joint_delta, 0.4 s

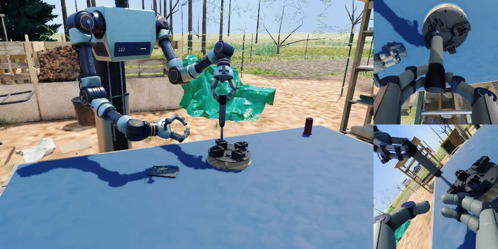R joints 7 4 72 93 -67 35, 537 -53 919, 40 91 -9, 63 -34 -70, 16, tips 0 -17 129, 12 16 131, -12 16 131. L joints 32 -7 91 20 -102 -136, 619 91 1036, 30 -43 -85, 83 56 1, 26, tips 0 22 145, 12 -20 146, -12 -22 146. Torso joints 796. Base. Camera 1229 -867 1289, -62 72 -32, 76 65 0

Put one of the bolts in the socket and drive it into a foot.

R500500500500500500501t500499501i500501501m500500500 L492501496500512496486t500479492i500514495m500520492 B500500500
